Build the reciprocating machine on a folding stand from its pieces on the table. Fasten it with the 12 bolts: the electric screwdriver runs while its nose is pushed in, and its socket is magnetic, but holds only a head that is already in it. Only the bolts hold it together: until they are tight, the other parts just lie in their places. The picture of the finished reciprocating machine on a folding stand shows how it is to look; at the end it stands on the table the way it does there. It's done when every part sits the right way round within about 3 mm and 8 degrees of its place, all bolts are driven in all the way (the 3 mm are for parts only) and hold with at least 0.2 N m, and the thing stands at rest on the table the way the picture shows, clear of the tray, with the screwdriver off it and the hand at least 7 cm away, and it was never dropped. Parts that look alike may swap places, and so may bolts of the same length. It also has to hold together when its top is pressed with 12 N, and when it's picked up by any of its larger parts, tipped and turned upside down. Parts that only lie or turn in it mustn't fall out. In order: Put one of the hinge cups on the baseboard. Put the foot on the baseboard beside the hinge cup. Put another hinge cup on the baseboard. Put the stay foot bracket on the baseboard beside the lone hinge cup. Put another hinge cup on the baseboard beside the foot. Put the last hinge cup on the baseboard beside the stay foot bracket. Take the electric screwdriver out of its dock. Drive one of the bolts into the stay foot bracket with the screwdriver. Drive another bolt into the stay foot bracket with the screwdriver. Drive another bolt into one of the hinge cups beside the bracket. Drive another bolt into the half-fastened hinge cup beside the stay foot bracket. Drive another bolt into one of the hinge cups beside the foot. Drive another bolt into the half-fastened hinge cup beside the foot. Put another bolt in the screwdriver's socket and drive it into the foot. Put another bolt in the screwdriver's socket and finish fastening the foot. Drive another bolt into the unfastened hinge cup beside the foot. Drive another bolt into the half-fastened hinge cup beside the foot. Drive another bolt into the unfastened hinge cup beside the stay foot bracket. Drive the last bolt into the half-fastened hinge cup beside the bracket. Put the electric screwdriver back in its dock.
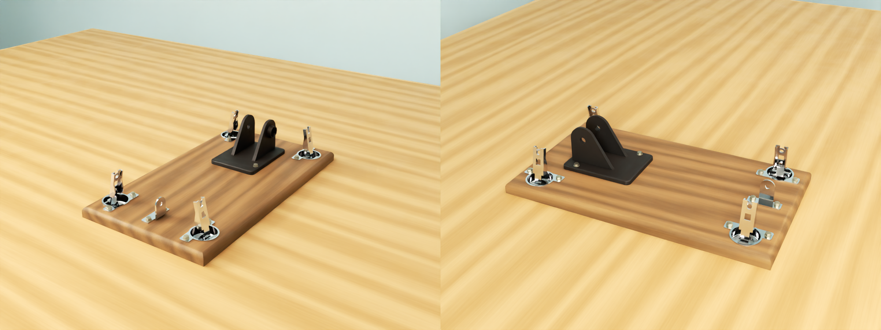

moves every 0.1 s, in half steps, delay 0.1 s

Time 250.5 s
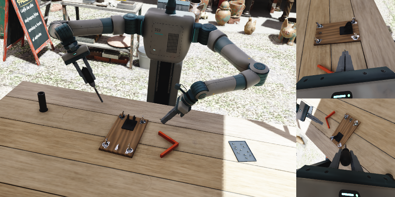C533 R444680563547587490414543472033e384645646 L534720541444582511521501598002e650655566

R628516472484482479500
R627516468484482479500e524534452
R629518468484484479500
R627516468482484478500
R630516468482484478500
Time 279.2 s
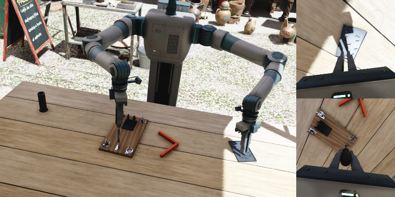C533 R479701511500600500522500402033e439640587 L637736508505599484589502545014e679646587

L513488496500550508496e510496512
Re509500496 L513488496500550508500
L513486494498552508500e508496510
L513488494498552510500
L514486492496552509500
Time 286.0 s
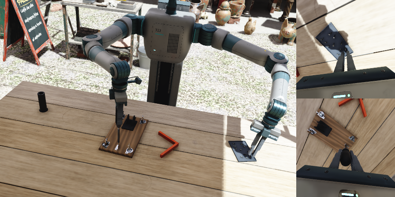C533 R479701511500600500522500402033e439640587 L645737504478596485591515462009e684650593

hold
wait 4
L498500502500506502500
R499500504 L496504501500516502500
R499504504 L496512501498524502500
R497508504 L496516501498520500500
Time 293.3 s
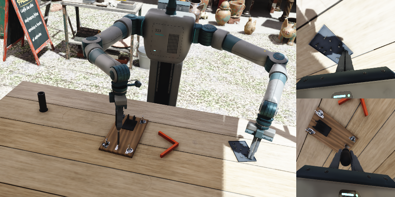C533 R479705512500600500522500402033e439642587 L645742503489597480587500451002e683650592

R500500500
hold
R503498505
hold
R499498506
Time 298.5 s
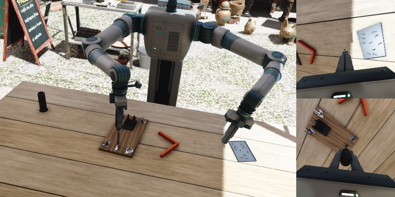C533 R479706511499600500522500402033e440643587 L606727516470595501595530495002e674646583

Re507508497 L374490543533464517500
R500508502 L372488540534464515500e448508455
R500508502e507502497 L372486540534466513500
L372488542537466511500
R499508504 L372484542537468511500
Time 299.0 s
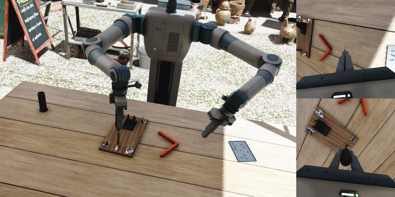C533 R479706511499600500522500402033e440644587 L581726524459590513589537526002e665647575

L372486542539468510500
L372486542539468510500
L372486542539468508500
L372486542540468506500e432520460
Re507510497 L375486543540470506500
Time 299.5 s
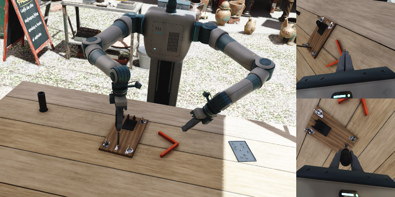C533 R479706511499600500522500402033e440644587 L556723532450582526579531553002e653651567

R499510504 L382486540540472506500
L397486537536476505500
L419494531528482503500
R500508502 L443494519518488501500
L467496512
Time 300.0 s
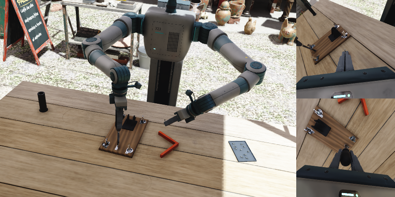C533 R479707511500600500522500402033e439644587 L535722539442574536567518572002e642653562

hold
L493498503502498500500
hold
hold
hold
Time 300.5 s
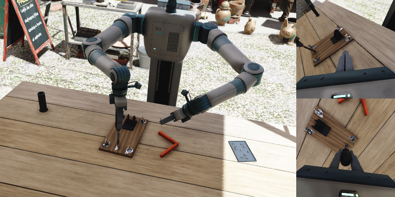C533 R479707511500600500522500402033e440644587 L532721540441572537566516574002e641653562

hold
hold
hold
hold
hold
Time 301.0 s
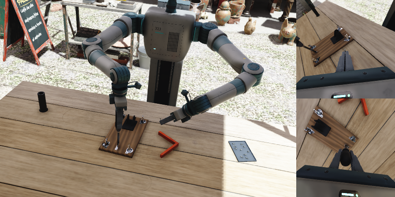C533 R479707511500600500522500402033e440644587 L532721540441572537566516574002e641653562

hold
hold
hold
hold
R499504504
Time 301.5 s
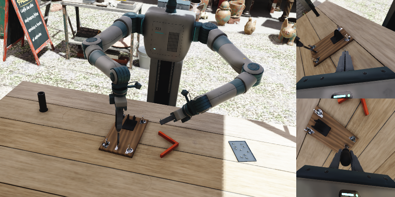C533 R479707511500600500522500402033e440644587 L532721540441572537566516574002e641653562

R499498504
R499496504
R499496504
hold
hold
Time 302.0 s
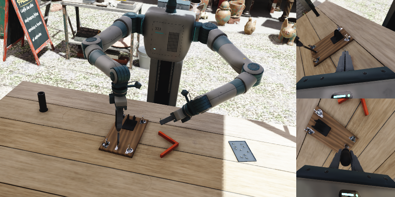C533 R479706511500600500522500402033e439644587 L532721540441572537566516574002e641653562

hold
hold
hold
hold
hold
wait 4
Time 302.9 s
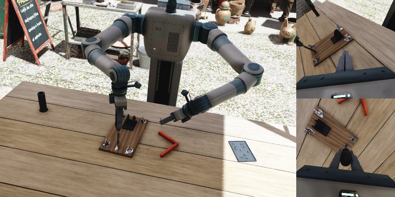C533 R479706511500600500522500402033e439644587 L532721540441572537566516574002e641653562

hold
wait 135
R503500507500500502500
R508500512495500505500
R515500519489500512500
R521500527484500517500
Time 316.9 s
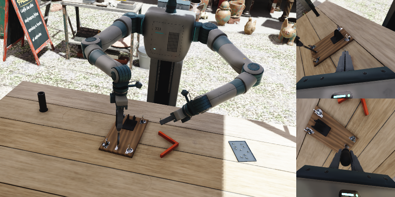C533 R480706512497600497522498402033e438643588 L532721540441572537566516574002e641653562

R527502530480500520500
R528504532477500522500
R528506534477500522500
R528506534477500524500
R528508534477500524500
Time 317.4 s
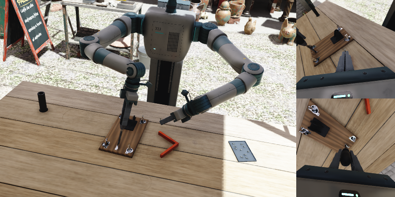C533 R485707518481596480523485404033e436643589 L533721540441572537566516574002e641653562

R528508532479500524500
R527502528482500521500
R524492525485500515500
R524468525492500509500
R524444525
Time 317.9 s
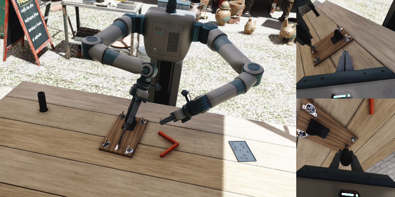C533 R490707523468589468526476406033e439642588 L533721540441572537566516574002e641653562

R532422535496498497500
R540412545496494487500
R545414560494490476500 L499498504
R549422573492486466500
R552434588491482462500
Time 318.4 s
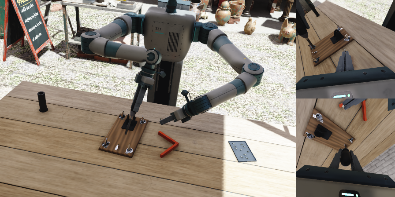C533 R498693531478591464527471408033e435635589 L533721540441572537566516574002e641653562

R555444596492482458500
R558456601492480458500
R558464599492480456500
R561472595490480455500
R564480590490480455500
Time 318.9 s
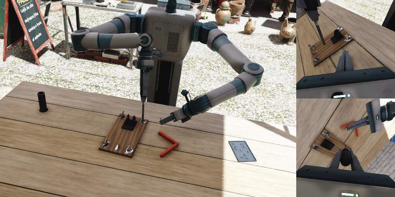C533 R509684549509590457529457415033e422638597 L532721540441572537566516574002e641653562

R562496571493484462500
R557512550494486468500
R542522526
R529526510498494487500
R514520503
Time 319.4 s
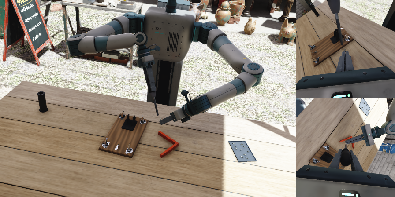C533 R519686558529585455527448419033e418648601 L532721540441572537566516574002e641653562

hold
R502502502498500500500
hold
hold
hold
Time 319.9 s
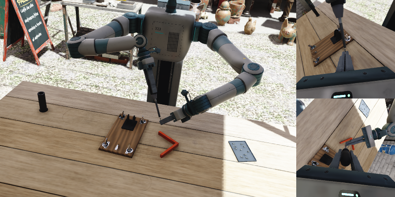C533 R520688558530584455526447419033e418649601 L532721540441572537566516574002e641653562

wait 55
R500498502
R500502500498500498500
R500506498
R501508496
R501506496
R502502498 L500496502
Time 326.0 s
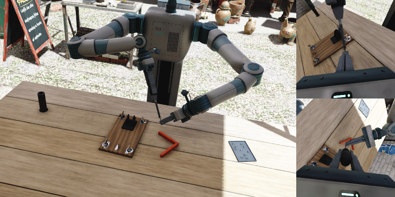C533 R520689558531584455526447419033e418651601 L532721540441572537566516574002e641653562

R504498499
hold
R506496499
R507496497
R509494494503500505500
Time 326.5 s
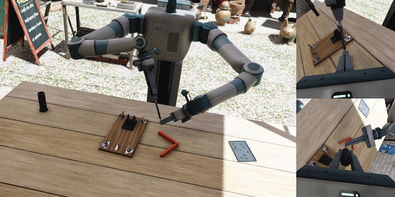C533 R521689557531584455526447420033e418651601 L533721540442573536566516574002e641653562

R517488487511502514500
R521484484517504520500
R519488487515504517500
hold
hold
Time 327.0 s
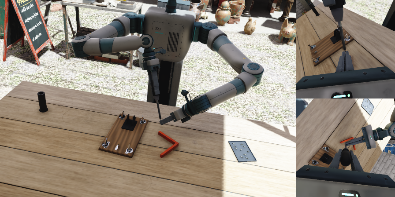C533 R524687554522590462529456415033e427644594 L533721539442573536566516574002e641653562

R500498502
hold
hold
hold
hold
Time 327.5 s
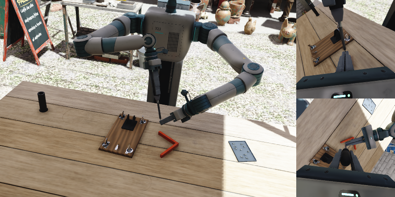C533 R524687554521590462529457414033e428644593 L532721540442573536566516574002e641653562

R500500502501506496500
R500498502509540483500
R498498502519578467500
R498496502525610454500
R498498502529626447500
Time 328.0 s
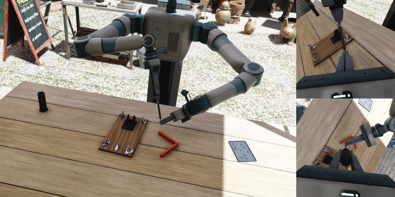C533 R524687554521590462504461408033e429647593 L532721540442573536566516574002e641653562

R499498504529632445500
R500498502529626447500e513542498
R500498502522594461500 L502498502
hold
hold
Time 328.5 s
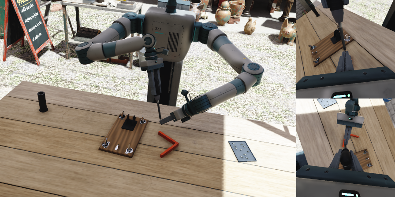C533 R524687554522590462428489432033e431654593 L532721540441572537566516574001e641653562

hold
hold
hold
hold
hold
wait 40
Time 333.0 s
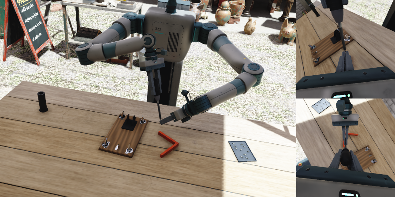C533 R524687554522590462424491436033e431654593 L532721540441572537566516574002e641653562

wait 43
L500500502500500500514
L500500502500500500509
hold
hold
R499496504
hold
hold
L500496502
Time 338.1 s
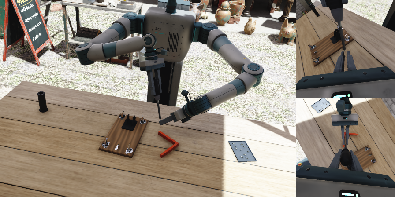C533 R523687554521590462424491436033e431654593 L533721540441572537566516574011e641654562

R500496502 L504494501
R498492502 L517488495501498496500
R494488501500502500500 L533480488501494494500
R480482490504504501500 L558472483505488487500
R462480474510508502500 L581468479507480477500
R443482450516514501500 L600468477510474469500e542444514
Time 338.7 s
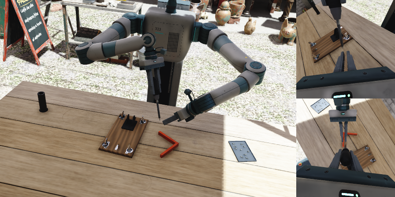C533 R521685553520591464423492437033e430652593 L540718537444575535562511578011e645650564

R427486427520518502500 L611472477511470465500
R413490412522522504500 L618480478511466463500
R407492402524524505500 L622488483511464463500e548450526
R403494400523524507500 L625494484509462463500
R403498400523524509500 L625498484509462465500
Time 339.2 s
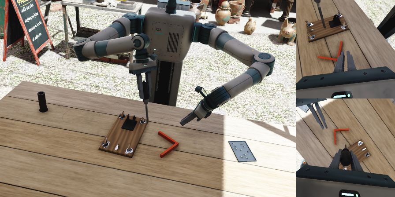C533 R505684536514596477415500448033e428647594 L563714532455584529543492590011e656639568

R403502400523526509500 L626502482507460465500
R405504400523526509500 L622502481507460465500e538466526
R403506400522526510500e559470467 L622500483505460464500
R405512402522526512500 L621496485503458466500e535466527
R413526412518522512500 L625500488503458466500
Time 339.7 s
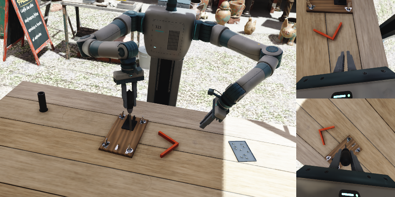C533 R487685516506600492407502463033e436641589 L587715528469592522514481597011e665633575

R427538425514520511500 L625500484500458467500
R449554449511514508500 L625500484500458469500
R469566473 L626500482498456469500
R486564489 L624504481496456471500e526484525
R496552499500502502500 L618514482496456471500
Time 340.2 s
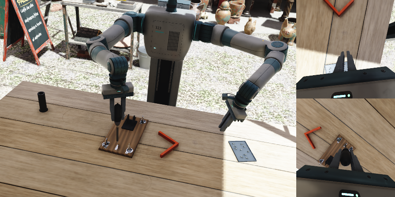C533 R477696505501600500404501472033e446642584 L612716524483597515481482597011e673629581

R499534504 L610532481494456470500
L603550481491454472500
L597566484491456472500
L592574489489456473500
L575574492490464478500
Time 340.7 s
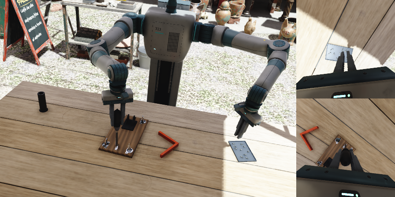C533 R477700505500600500404500472033e447645584 L632726520498600507450493587011e676630585

L558572497491472484500e497522495
L537560499494482491500
L518544500
L506526499
hold
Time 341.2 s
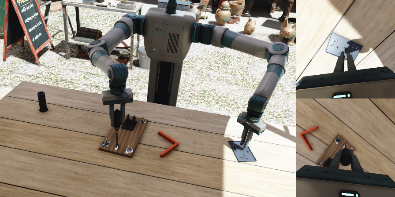C533 R477700505500600500404500472033e447646584 L640737520504600503439500579011e677634585

hold
hold
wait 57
R500498502 L497498504500498498500
R500502502 L495504503500496498500
R498506502 L493510503500492500500
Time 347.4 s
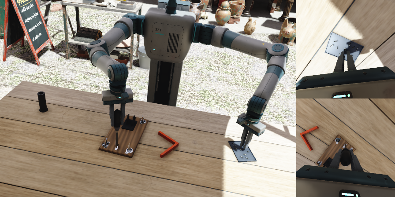C533 R477701505500600500404500472033e447646584 L640738519504600503439500579011e676634584

R497508504 L493514503
R497508504 L495516503
R497508504 L497514504
R499506504 L499512504
R499506504
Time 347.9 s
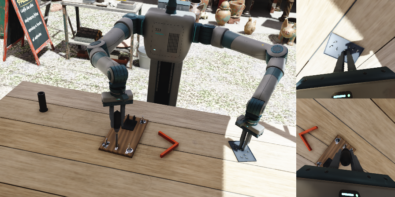C533 R477703505500600500404500472033e447647584 L639741520504600503436500577011e675636583

R499504504 L500502502
hold
hold
R498504502
hold
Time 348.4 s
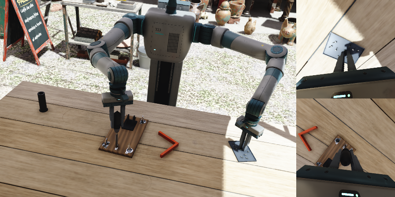C533 R477703505500600500404500472033e447647584 L639742520504600503436500577011e675636583

L500498502
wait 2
R499500504
R499496506
R497494506
R495496503
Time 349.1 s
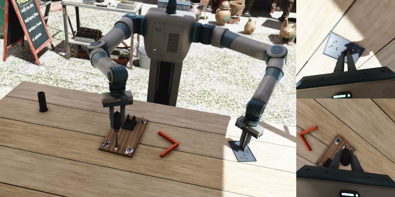C533 R477703505500600500404500472033e446647585 L640742520504600503436500577010e675636583

hold
R496496499
R500496500500500502500
R502498500
hold
